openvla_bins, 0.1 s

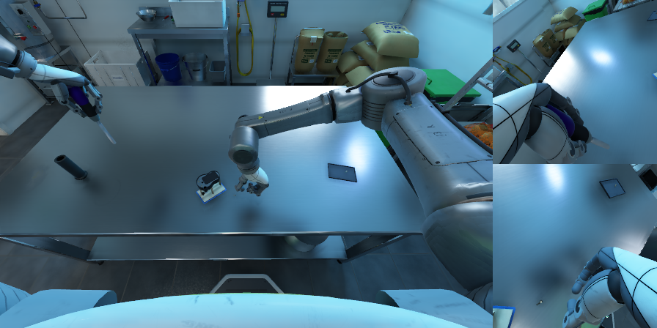R -5 96 656, -44 67 60, 87 15 46, 2, tips 17 37 122, 19 64 124, 7 47 80, -11 44 71. L -501 -170 581, -2 70 72, -62 56 -56, 20, tips 16 -33 133, 27 -70 135, 7 -68 134, -12 -46 60. Base. Head 0 52. Camera 653, 0 -61 -79

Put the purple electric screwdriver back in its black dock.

127 128 129 135 124 116 6 128 128 128 128 128 128 128 128 128 128 128 128 110 131 127 129 123 124 12 128 128 128 128 128 128 128 128 128 128 128 128 128 128 128 128 128
